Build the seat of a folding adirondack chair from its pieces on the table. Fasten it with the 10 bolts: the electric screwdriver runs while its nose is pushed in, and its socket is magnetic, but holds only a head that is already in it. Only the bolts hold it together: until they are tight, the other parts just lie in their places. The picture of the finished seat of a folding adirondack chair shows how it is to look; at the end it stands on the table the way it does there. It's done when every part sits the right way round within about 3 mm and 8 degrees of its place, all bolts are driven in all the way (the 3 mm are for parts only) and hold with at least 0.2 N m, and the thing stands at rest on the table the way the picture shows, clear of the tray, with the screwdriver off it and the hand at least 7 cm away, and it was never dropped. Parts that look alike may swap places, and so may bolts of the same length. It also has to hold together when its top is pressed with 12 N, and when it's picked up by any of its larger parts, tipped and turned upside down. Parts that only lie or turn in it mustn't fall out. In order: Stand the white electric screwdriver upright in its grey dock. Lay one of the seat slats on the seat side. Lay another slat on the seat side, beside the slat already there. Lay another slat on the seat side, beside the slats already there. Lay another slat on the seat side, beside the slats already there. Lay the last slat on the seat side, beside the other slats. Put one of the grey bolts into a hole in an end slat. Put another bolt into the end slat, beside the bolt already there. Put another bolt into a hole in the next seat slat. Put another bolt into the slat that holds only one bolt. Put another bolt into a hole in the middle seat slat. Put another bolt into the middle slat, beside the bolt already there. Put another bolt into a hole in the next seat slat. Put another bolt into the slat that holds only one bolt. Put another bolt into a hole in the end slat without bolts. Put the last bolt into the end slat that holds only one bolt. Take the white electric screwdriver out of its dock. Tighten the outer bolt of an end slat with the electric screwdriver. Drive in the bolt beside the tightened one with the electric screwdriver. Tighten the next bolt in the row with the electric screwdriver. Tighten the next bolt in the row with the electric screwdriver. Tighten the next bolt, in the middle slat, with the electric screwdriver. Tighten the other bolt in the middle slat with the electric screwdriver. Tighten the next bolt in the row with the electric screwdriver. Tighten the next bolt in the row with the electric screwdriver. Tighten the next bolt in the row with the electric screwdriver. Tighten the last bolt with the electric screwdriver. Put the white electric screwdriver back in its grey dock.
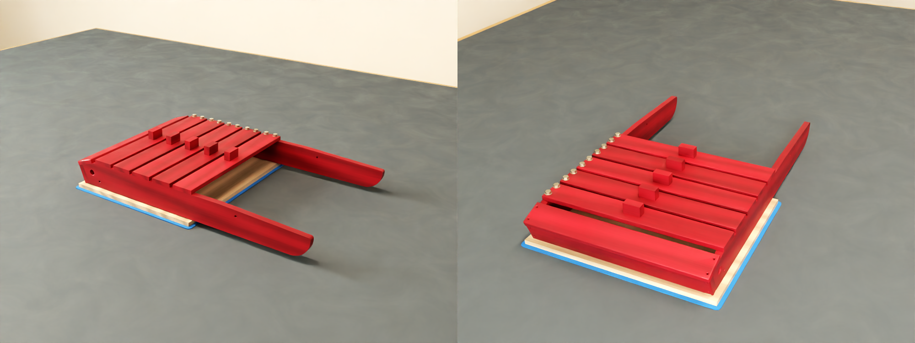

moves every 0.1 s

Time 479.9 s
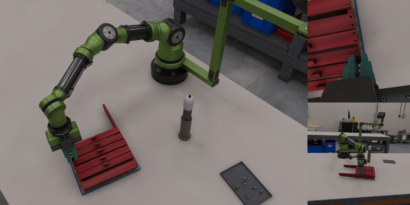C547 R430715388507599488411501455011e457649466

R500498500
R499494499
R500487499
R503480499
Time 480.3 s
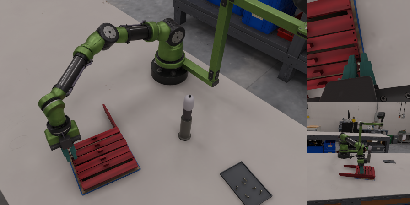C547 R430712388507599488411500455011e458648465

R508475499
R514471500e505484504
R518471500
R518475500
